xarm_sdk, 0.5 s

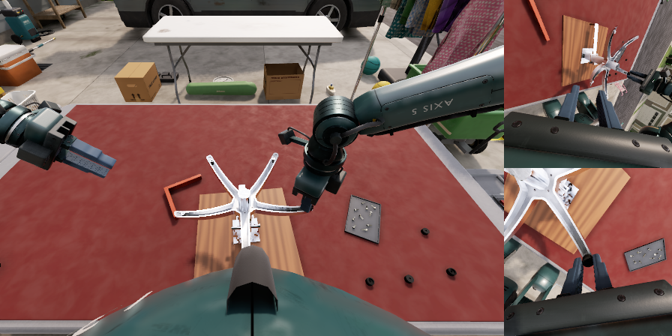R 380 -123 216, 0 0 -100, 82 -57 0, 18. L 409 297 297, 0 -71 -71, -1 -71 71, 30. Base. Head 0 47. Camera 109 0 616, 68 0 -73, 0 -100 0
right.set_servo_cartesian([380.2, -123.4, 215.7, -180.0, 0.1, 55.3])
right.set_gripper_position(138)
left.set_servo_cartesian([409.1, 297.0, 297.1, 135.0, -0.2, -0.4])
left.set_gripper_position(229)
base.move(0.0, 0.0, 0.0)
head.move(0.1, 47.1)

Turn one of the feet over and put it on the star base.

right.set_servo_cartesian([379.2, -122.9, 208.1, -180.0, 0.1, 55.3])
right.set_gripper_position(109)
base.move(0.0, 0.1, 0.0)
